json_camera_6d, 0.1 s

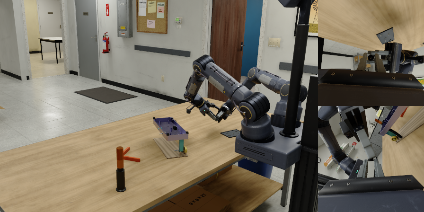R 368 75 1987, -45 25 -86, -45 77 46, 17. L 343 68 1978, 69 63 37, 0 -51 86, 20. Base. Camera 793, 1 -96 -28
{"right": {"position": [0.368, 0.075, 1.987], "rotation": [-0.771, -0.592, 0.233, -0.452, 0.767, 0.456], "gripper": 0.017}, "left": {"position": [0.343, 0.068, 1.978], "rotation": [-0.728, 0.593, 0.345, -0.004, -0.506, 0.862], "gripper": 0.020}, "base": [0.000, 0.000, 0.000]}

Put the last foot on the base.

{"right": {"position": [0.368, 0.075, 1.987], "rotation": [-0.771, -0.593, 0.233, -0.452, 0.767, 0.456], "gripper": 0.015}, "left": {"position": [0.344, 0.068, 1.978], "rotation": [-0.728, 0.592, 0.346, -0.003, -0.507, 0.862], "gripper": 0.017}, "base": [0.000, 0.000, 0.000]}
